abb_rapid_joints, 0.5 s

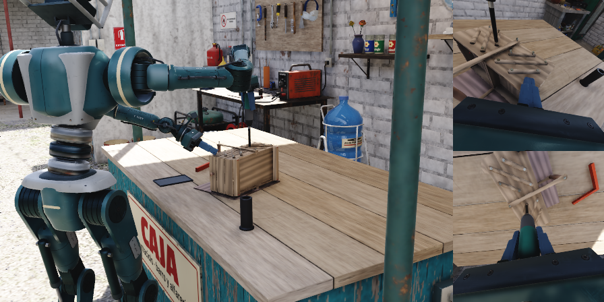R joints 82 58 -70 79 -105 97 -126, 541 -418 325, 14 -10 -99, 58 82 0, 32. L joints 66 -12 -102 62 -94 12 -17, 421 -311 169, 12 -87 -47, -99 -13 -1, 0. Torso joints 469. Base. Camera -1197 -972 599, 91 34 -24, 35 -94 -3
T_ROB_R: MoveAbsJ [82.4,57.6,-69.9,79.4,-104.7,96.9,-125.7], vmax, fine, tool0;
T_ROB_R: g_MoveTo 32.0;
T_ROB_L: MoveAbsJ [65.6,-11.8,-101.6,61.6,-93.6,12.2,-16.8], vmax, fine, tool0;
T_ROB_L: g_MoveTo 0.0;
Set_torso [468.5];
Set_base [0.0,0.0,0.0];

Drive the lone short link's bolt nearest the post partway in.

T_ROB_R: MoveAbsJ [83.0,57.5,-69.8,79.4,-104.5,97.9,-125.7], vmax, fine, tool0;
T_ROB_R: g_MoveTo 0.0;
T_ROB_L: MoveAbsJ [65.7,-11.8,-101.7,61.6,-93.8,12.2,-16.5], vmax, fine, tool0;
Set_base [0.2,0.1,0.0];
